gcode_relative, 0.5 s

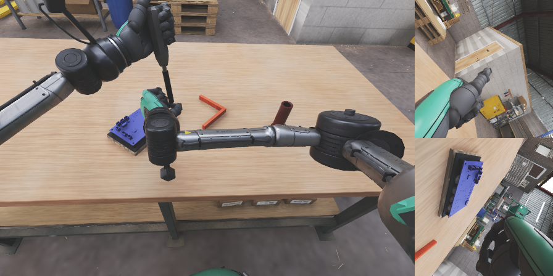R 554 -80 177, 69 -67 -27, 65 74 -17, 0, tips 18 40 106, 19 54 107, 7 45 63, -10 43 56, -22 42 51. L 570 -118 382, -16 -96 24, -99 17 2, 0, tips 66 -95 80, 21 -43 79, 5 -39 75, -11 -37 73, -29 -46 75. Base. Head -18 42. Camera 140 -26 517, 61 -23 -76, -31 -95 4

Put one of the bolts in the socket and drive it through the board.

T1 G91 G1 X-0.4 Y0.9 Z1.8 A0.5 B0.3 C0.0 S0.0
T2 G91 G1 X0.0 Y0.0 Z0.0 A0.0 B0.0 C0.0 S0.2
T2 M100 (middle) 0.0 1.1 -0.9
